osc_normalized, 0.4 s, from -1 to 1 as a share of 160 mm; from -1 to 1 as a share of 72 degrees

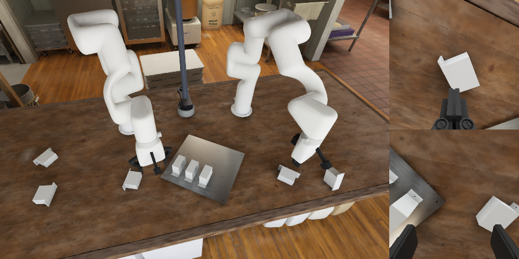R 443 -221 884, 1 1 -100, 19 -98 0, 89. L 551 371 877, 0 0 -100, 38 -92 0, 0. Camera 989 -171 1624, -68 16 -71, 22 98 0

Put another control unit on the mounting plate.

[0.055, -0.401, -0.023, -0.001, -0.031, -0.269, -1.00, 0.115, 0.226, 0.199, 0.023, 0.001, -0.062, -0.15]
